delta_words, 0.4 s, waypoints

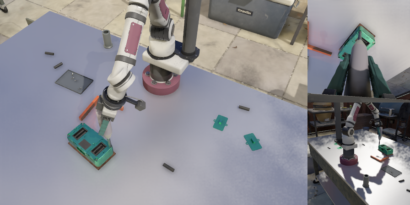R -171 753 526, -33 94 4, -12 0 -99, 37. Camera 936, -1 77 64, 100 1 0

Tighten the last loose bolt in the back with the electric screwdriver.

R down 3 tipaway 0 close 10
